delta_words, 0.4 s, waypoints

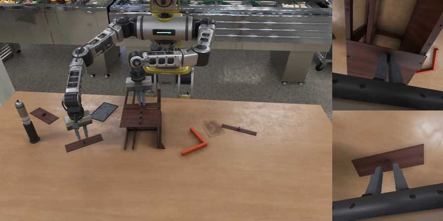R -404 844 908, 0 100 1, -89 0 -46, 24. L -123 711 988, 6 99 -9, 100 -5 4, 7. Base. Camera 888, -1 61 79, 100 1 0

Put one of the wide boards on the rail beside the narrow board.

R right 0 L up 8 tipaway 1 close 7
